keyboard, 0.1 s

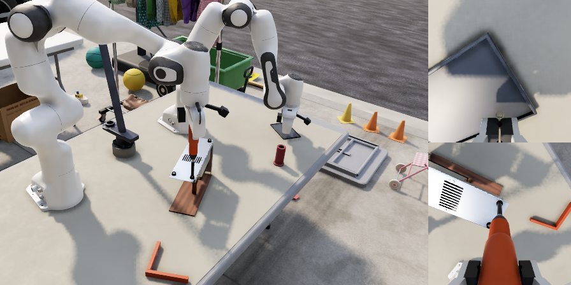R -24 659 1115, 2 100 0, 20 0 -98, 35. L 412 979 1717, 0 100 0, -21 0 -98, 2. Camera 1012, 3 53 85, 100 -6 0

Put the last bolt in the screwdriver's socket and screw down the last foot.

R> a1 s1 x35 L> x2
